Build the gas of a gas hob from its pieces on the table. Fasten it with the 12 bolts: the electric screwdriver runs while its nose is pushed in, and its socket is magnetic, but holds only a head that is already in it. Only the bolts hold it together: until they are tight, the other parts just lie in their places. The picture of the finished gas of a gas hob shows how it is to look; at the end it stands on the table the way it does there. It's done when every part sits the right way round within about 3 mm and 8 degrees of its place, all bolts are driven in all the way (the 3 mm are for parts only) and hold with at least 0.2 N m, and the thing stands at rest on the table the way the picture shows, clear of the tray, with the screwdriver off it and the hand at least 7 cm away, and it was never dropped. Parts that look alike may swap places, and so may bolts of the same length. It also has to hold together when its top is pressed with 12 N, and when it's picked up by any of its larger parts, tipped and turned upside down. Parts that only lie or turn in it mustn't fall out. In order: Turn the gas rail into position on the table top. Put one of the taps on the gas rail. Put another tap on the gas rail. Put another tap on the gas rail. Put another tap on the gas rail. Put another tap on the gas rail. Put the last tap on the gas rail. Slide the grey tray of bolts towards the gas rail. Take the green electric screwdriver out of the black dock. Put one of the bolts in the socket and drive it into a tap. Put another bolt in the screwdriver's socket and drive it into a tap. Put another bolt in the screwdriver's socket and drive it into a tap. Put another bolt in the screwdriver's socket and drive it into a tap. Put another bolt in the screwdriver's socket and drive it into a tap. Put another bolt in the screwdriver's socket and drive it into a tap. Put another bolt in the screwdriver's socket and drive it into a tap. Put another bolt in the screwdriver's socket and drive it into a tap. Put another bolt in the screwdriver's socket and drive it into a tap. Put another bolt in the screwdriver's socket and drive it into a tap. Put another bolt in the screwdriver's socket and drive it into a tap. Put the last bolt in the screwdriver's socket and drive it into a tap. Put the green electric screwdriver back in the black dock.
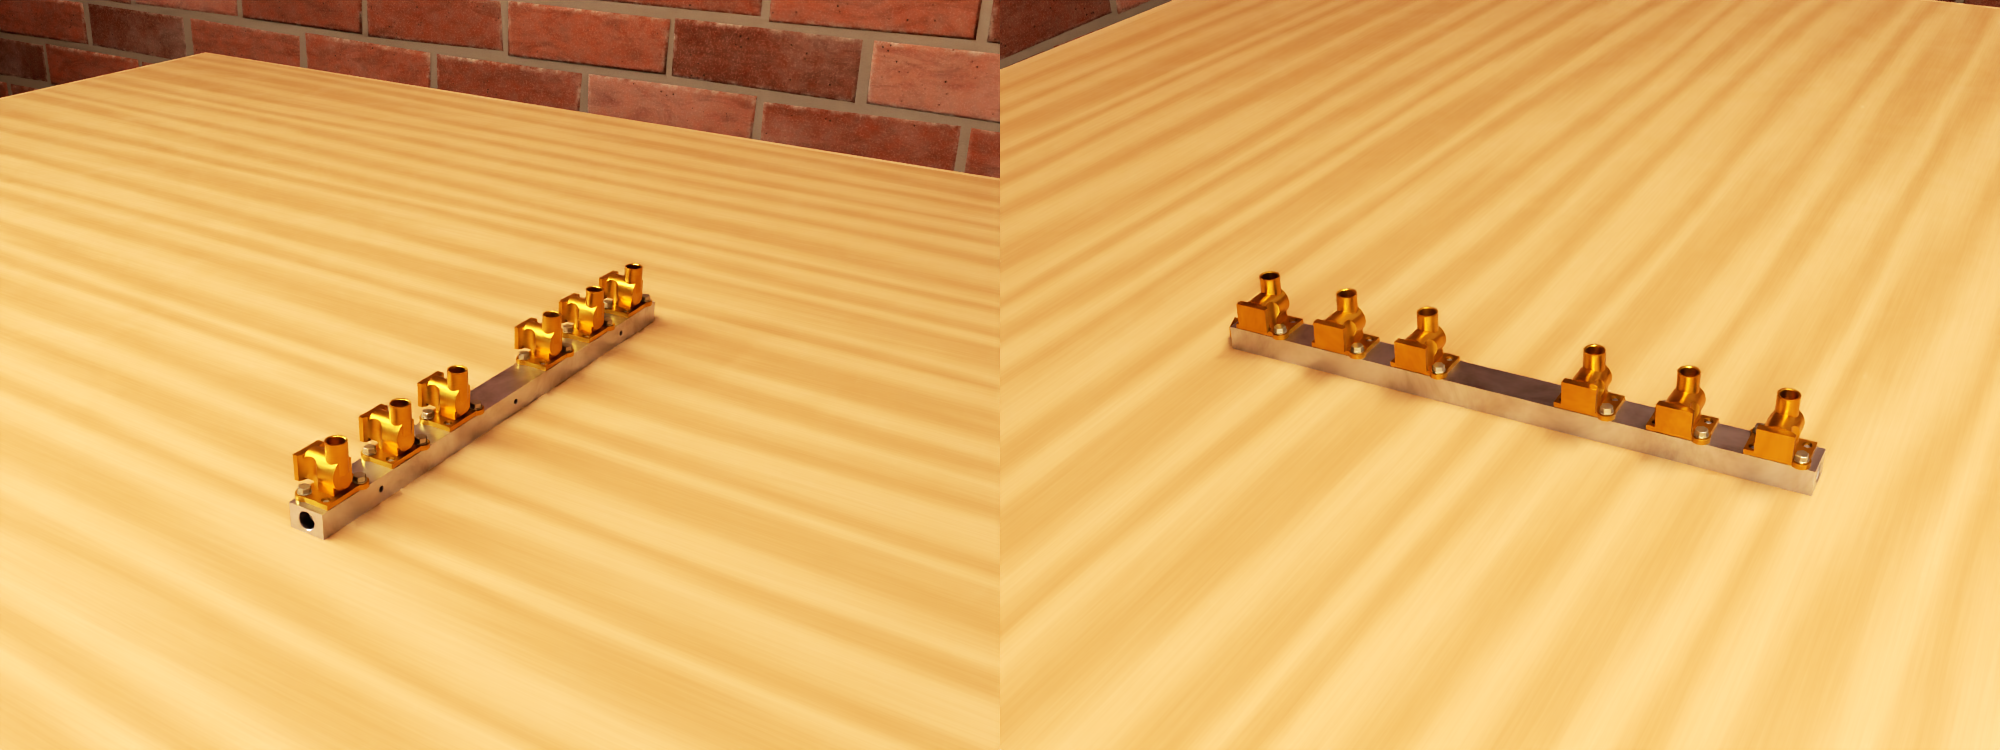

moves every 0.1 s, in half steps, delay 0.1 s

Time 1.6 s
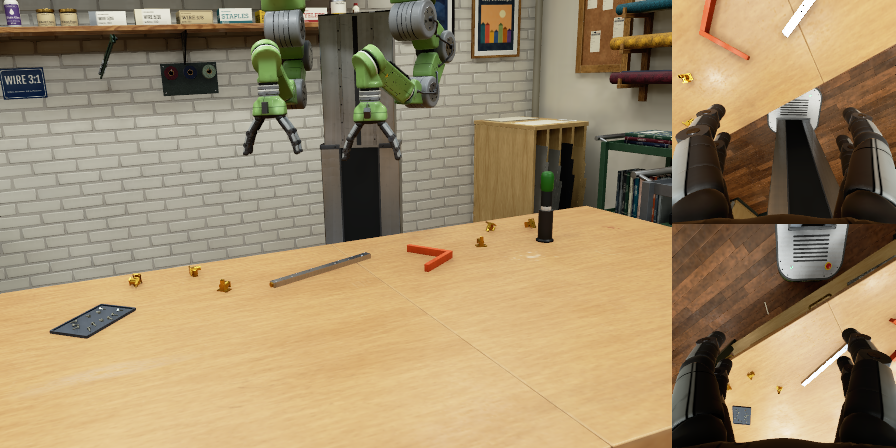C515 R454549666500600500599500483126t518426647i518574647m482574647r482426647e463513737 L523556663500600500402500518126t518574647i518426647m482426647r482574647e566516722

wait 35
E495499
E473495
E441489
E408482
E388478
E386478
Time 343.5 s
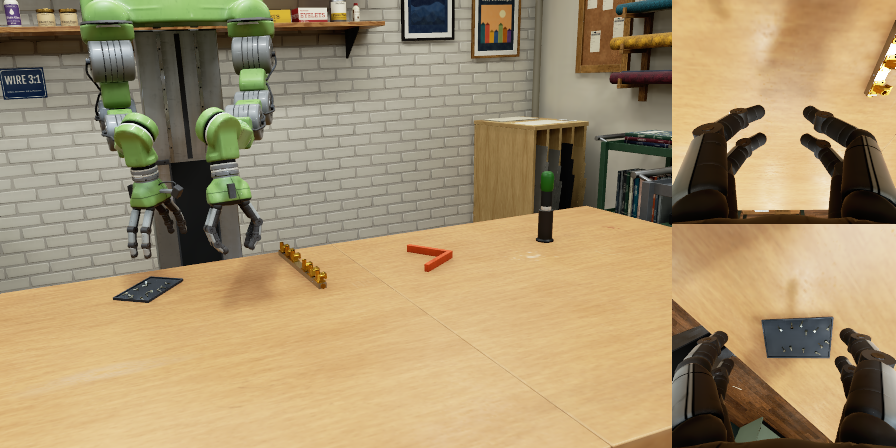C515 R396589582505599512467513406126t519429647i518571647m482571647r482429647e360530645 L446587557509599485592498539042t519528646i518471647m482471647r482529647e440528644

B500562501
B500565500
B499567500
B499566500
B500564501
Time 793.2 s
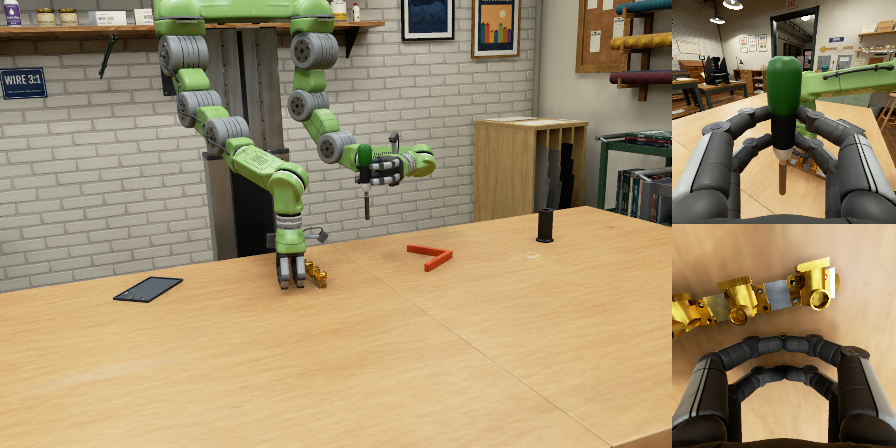C515 R469621578495600499523500403000t519493629i518506629m482506630r482494630e427535638 L517561610437499422422501563021t519518645i518481645m482481645r482518645e498555709

R497466501t500504498i500493497m500492496 Li499544472m499544471r499457472
R499462502i500493496 Li499544472m499544471r499457472
R499468504 Li499544472m499544471r499457472
R499480504 Li499544472m499544471r499457472
R497490501 Li499544472m499544471r499457472
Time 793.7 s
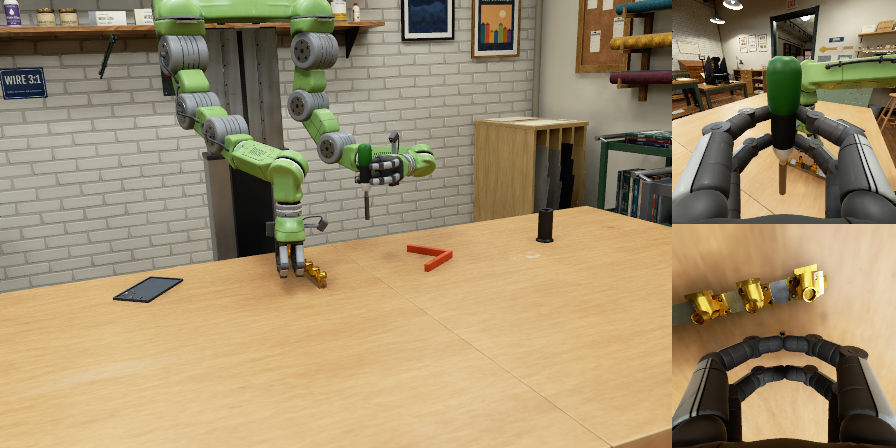C515 R469614579495600499523500403000t519493629i518506630m482506630r482494630e427534640 L517561610437499422422502563021t519518645i518481645m482481645r482518645e498554709

Li499544472m499544471r499457472
Li499544472m499544471r499457472
Li499544472m499544471r499457472
Li499544472m499544471r499457472
Li499544472m499544471r499457472
Li499544472m499544471r499457472
Li499544472m499544471r499457472
Li499544472m499544471r499457472
R499486504e500504500 Li499544472m499544471r499457472
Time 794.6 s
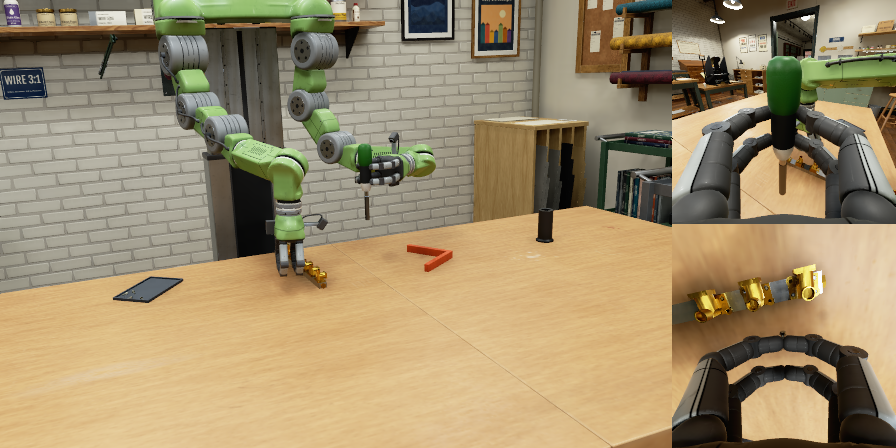C515 R469613578495600499523500403000t519493629i518506630m482506630r482494630e427534640 L517561610437499422422502563021t519518645i518481645m482481645r482518645e498554709

R499470504501500498500 Li499544472m499544471r499457472e503492497
R493458506498502493500e484504513 Li499544472m499544471r499457472
R486456508497506486500 Li499544472m499544471r499457472
R479472511496508477500 Li499544472m499544471r499457472
R474484511495510470500 Li499544472m499544471r499457472
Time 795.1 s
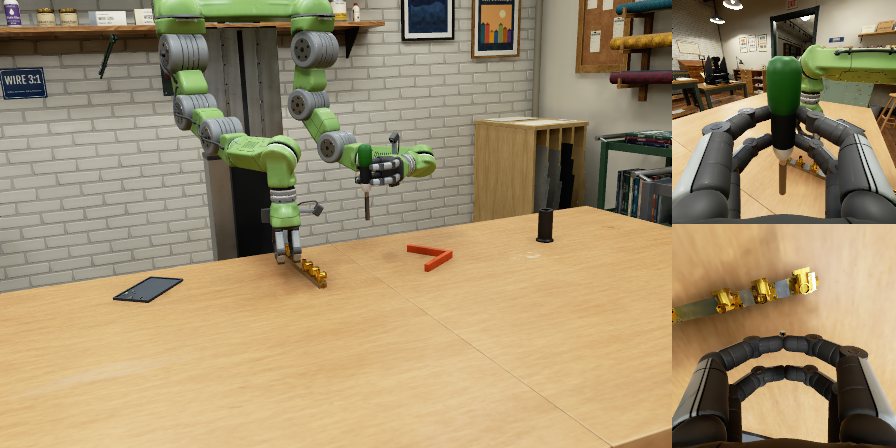C515 R468605579502600497521497402000t519493629i518506630m482506630r482494630e423535643 L517561610437499422422501563021t519518645i518481645m482481645r482518645e498554709

R469498514494510466500 Li499544472m499544471r499457472
R468498511494510466500 Li499544472m499544471r499457472
R470498510494512466500 Li499544472m499544471r499457472
R472498511494512466500 Li499544472m499544471r499457472
R471500512494510466500 Li499544472m499544471r499457472
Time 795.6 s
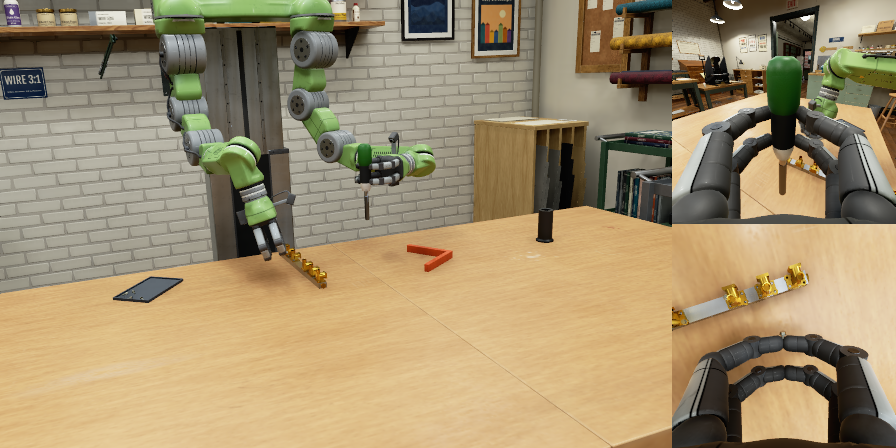C515 R461603582531595490509487401000t519493629i518506630m482506630r482494630e408544656 L517561610437499422422502563021t519518645i518481645m482481645r482518645e498554709

R471500512495510464500 Li499544472m499544471r499457472
R473500513495510464500 Li499544472m499544471r499457472
R471502514495510464500 Li499544472m499544471r499457472
R473500513495510464500 Li499544472m499544471r499457472
R474500511497508464500 Li499544472m499544471r499457472
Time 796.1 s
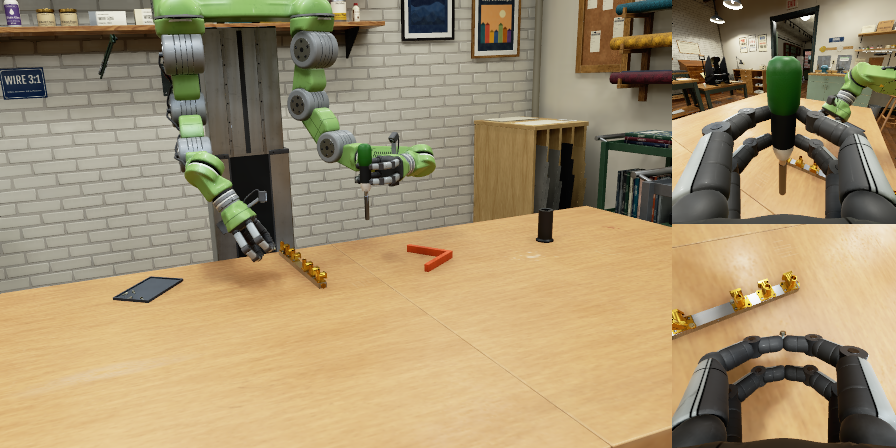C515 R455603585558580482494481402000t519493629i518506630m482506630r482494630e397550669 L517561610437499422422502563021t519518645i518481645m482481645r482518645e498554709

R476500512497508464500 Li499544472m499544471r499457472
R473502513497508464500 Li499544472m499544471r499457472
R473502513499508465500 Li499544472m499544471r499457472
R473500513499506463500 Li499544472m499544471r499457472
R474500511499506463500 Li499544472m499544471r499457472
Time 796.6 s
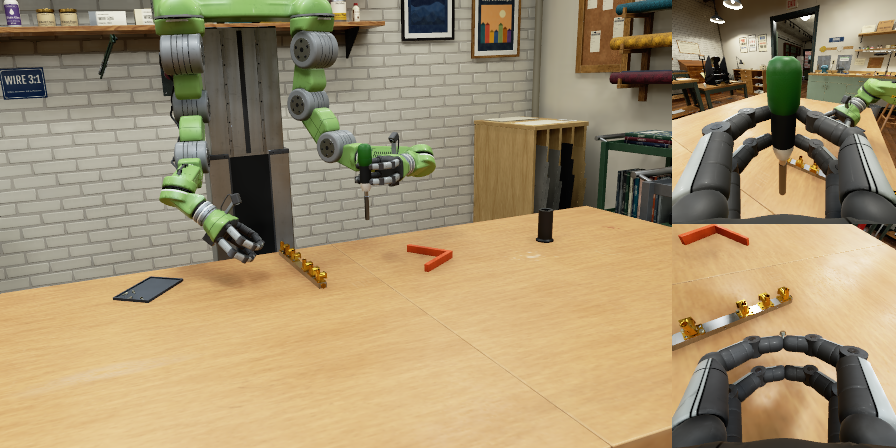C515 R448602588580555475481484403000t519493629i518506630m482506630r482494630e393554679 L517561610437499422422502563021t519518645i518481645m482481645r482518645e498554709

R475502509499504463500 Li499544472m499544471r499457472
R477502510499504463500 Li499544472m499544471r499457472
R477502510499504463500 Li499544472r499457472
R476502512499504463500 Lr499457472
R476500512499504463500
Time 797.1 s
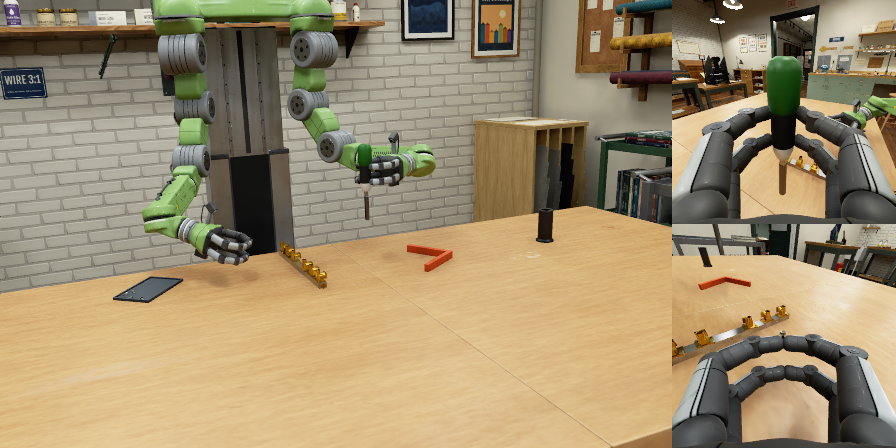C515 R443602589592529472473490404000t519493629i518506630m482506630r482494630e392557680 L517561610437499422422502563021t519518645i518481645m482481645r482518645e498554709

R479500511500504466500
R479500511500504468500
R482500508499504474500
R489498506499502480500
R494498504500500489500
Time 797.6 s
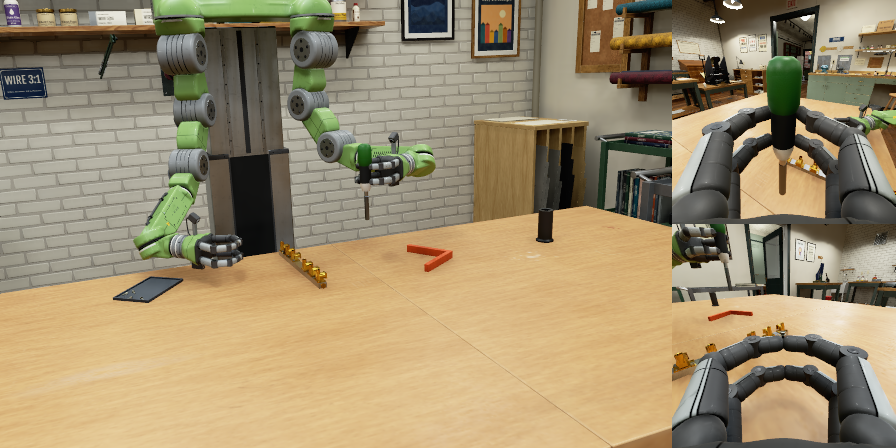C515 R438602592595503468468499405000t519493629i518506630m482506630r482494630e391559676 L517561610437499422422502563021t519518645i518481645m482481645r482518645e498554709

hold
hold
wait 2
L497498501
L484498496
L470498488
